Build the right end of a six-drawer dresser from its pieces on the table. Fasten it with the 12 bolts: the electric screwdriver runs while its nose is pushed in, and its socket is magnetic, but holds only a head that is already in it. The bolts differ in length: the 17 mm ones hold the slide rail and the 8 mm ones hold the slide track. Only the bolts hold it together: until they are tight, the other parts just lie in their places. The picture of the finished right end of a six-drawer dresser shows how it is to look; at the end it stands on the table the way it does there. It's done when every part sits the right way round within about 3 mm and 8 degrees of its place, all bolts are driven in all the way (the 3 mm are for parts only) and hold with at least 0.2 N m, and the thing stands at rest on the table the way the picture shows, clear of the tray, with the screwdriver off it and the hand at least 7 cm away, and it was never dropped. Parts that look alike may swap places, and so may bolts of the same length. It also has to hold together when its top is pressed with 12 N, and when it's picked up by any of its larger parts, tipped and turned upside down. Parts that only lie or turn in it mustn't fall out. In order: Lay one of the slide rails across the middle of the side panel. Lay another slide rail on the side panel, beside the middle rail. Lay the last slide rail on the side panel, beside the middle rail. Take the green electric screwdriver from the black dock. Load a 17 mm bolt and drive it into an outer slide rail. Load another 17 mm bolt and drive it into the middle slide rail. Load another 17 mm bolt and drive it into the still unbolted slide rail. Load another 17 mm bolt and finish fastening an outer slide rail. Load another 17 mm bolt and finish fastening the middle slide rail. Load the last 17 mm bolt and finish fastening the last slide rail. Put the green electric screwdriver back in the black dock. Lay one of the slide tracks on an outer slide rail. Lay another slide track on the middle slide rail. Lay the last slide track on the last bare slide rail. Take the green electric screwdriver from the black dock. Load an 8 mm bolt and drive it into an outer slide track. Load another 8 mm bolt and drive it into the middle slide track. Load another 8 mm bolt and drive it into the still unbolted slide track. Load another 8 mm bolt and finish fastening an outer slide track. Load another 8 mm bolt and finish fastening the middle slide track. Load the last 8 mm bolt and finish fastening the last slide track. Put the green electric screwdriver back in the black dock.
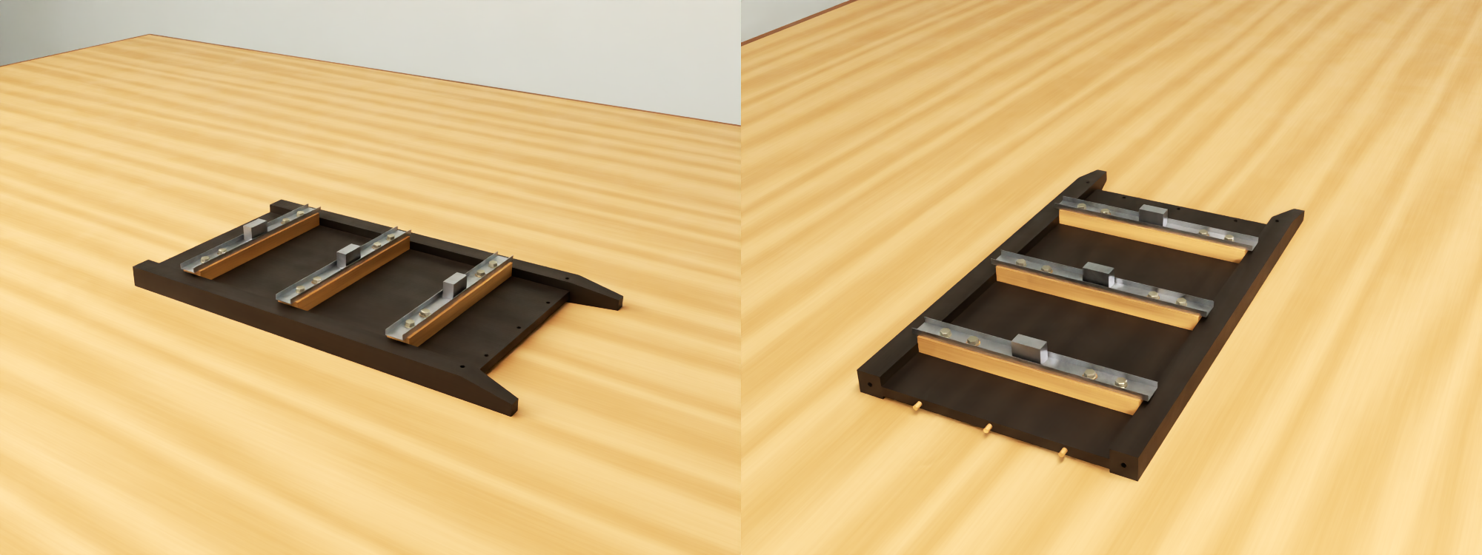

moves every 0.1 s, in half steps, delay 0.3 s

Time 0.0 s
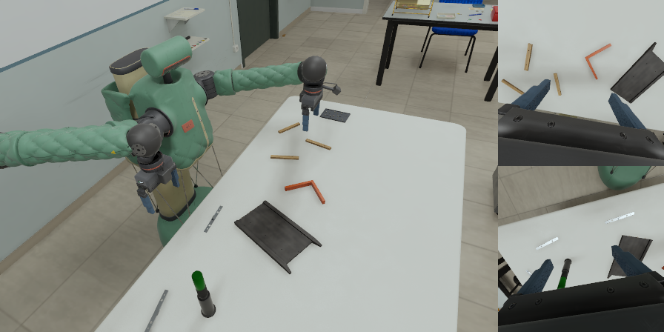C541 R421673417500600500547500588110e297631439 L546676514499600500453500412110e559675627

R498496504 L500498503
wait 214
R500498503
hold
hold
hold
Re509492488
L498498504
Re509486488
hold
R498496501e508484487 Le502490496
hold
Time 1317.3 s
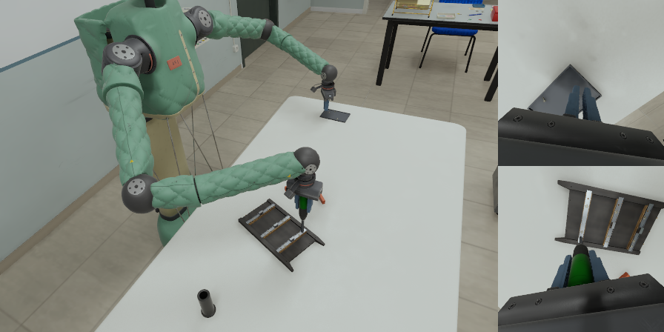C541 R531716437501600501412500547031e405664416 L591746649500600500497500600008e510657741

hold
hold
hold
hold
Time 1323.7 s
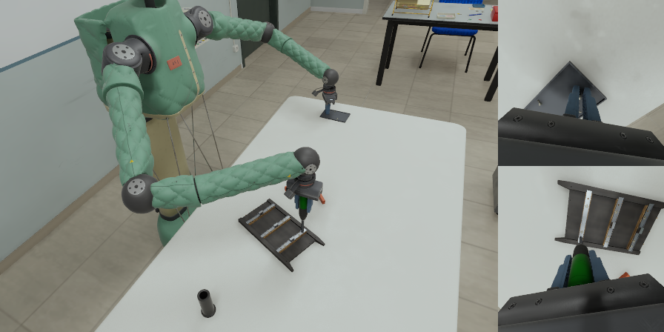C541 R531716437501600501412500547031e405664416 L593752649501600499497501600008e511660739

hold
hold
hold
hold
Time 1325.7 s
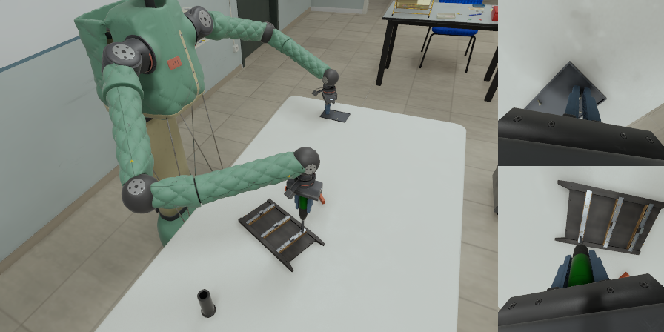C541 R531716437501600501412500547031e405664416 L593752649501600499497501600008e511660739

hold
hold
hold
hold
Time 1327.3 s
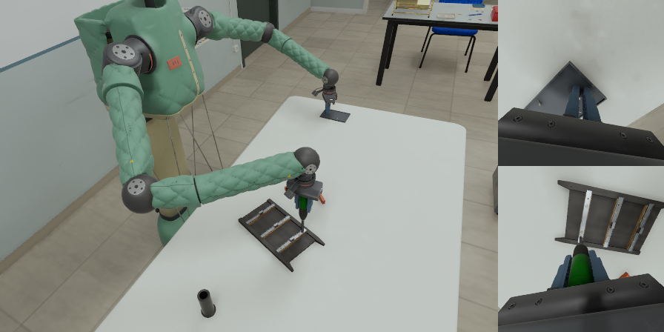C541 R531716437501600501412500547031e405664416 L593752649501600499497501600008e511660739

R497504500 L498492497
R497496500 L498480497
R494492499500500497500 L498464497
R489496496505500494500 L496450495500498500500
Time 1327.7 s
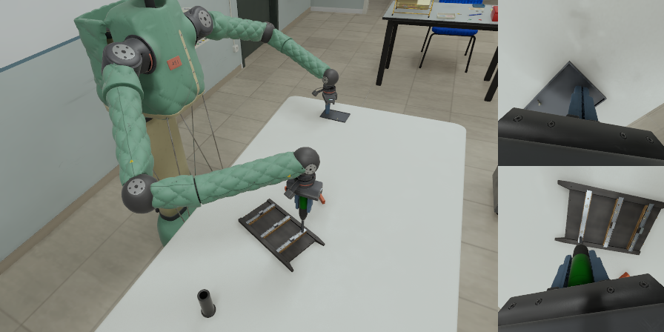C541 R531716437501600501412500547031e405664416 L593752649500600499497501600002e511660739

R484500489510500487500 L491442482498488504500
R478500484514500482500 L479440458496470511500
R475502479516500478500 L468440434493454518500
R472502479516500478500 L461446417493444520500
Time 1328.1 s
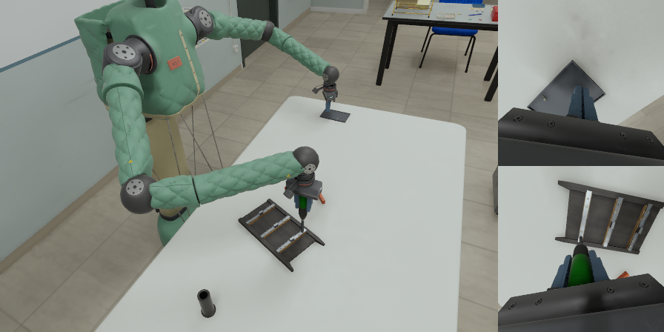C541 R530715437503600502412501547031e403664415 L593746648501600499497501600002e511658740

R472504479515500479500 L455452409495440524500
R473504480513500480500 L449454401495438526500
R477504482512500486500 L449454401499440528500
R484502489507500492500 L452454398501438529500
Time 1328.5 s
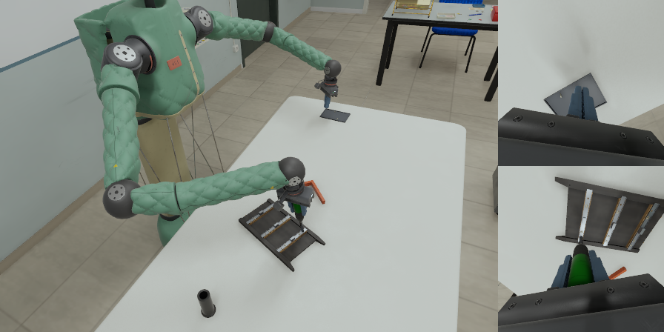C541 R526715433517597514412509548031e390666413 L588734636491599494468503595002e513660737

R491496494503500498500 L455460402504440532500
R494482499 L454466404505440534500
R497464502498500501500 L451474407508440534500
R500444507 L449484404511442534500
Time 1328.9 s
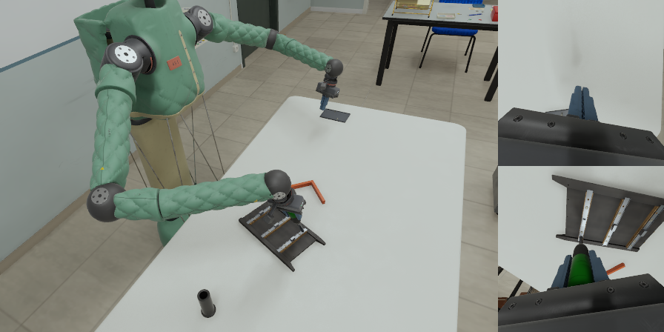C541 R522717430529593523414515549031e379667412 L578725616476596486430493572002e517668727

R500438520498500501500 L448492399512442536500
R501448542496500505500 L451502400514442539500
R503456565494500509500 L453508400515442541500
R501460579491500512500 L453510403518444541500
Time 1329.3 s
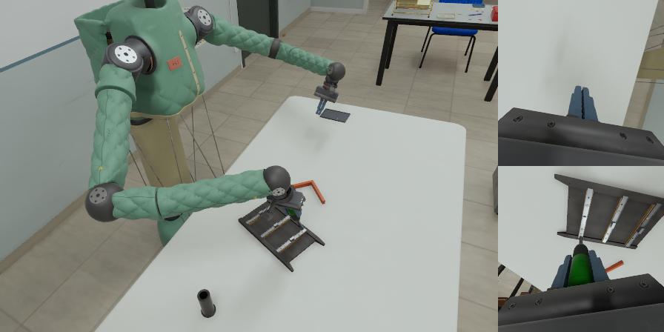C541 R522711430529593523414515549031e379665411 L569720596461589478411471536002e522678715

R499460590491500512500 L451510404521446542500
R497462597490500513500e562496509 L450512402523446545500
R497464597491500512500 L453512403524450547500
R501462596491500512500 L454510400527452547500
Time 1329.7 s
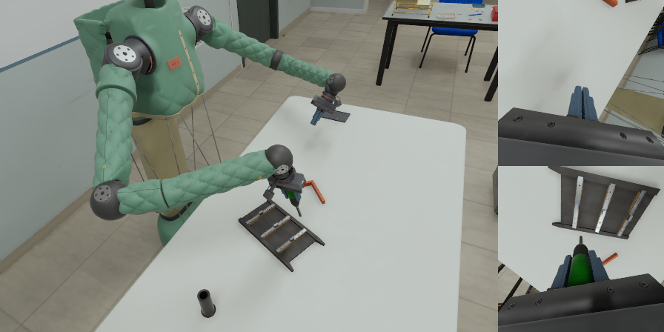C541 R522702441523595519413512548031e385663411 L559722575448579469418444495002e523689701

R503464598491500512500 L451508397528456549500
R502466593490498513500 L454504397531458549500
R499466590490498513500 L456504400532460551500
R497464594491500512500e586494526 L458502399534462552500
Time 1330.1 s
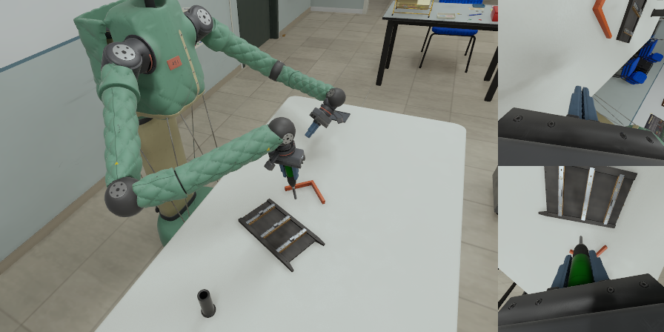C541 R522695461515598512412508548031e396662413 L549724554436566461449425457002e522699685

R498466591493500510500e583472518 L459506404535466551500
R501476579493500510500e574456513 L454510404536468553500
R503488555495500506500e556456508 L453512406538470554500
R501502524498500504500e527472503 L453510406539472553500
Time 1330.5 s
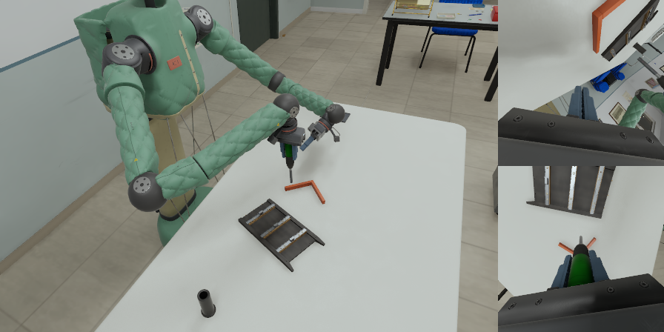C541 R523689480506600504412503547031e412661417 L540726532426550455493428431002e521707668

R498508504e509486498 L454506404539476553500
R497504500 L454504397542480556500
L459506408538484551500
L467504428531488542500
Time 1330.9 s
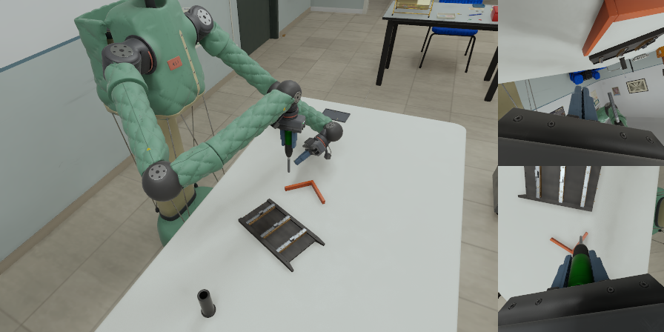C541 R523687492501600500412501547031e422653418 L531728512420533451533455417002e517713652

L481500457519492526500
L490498483
hold
L500498503500500500500
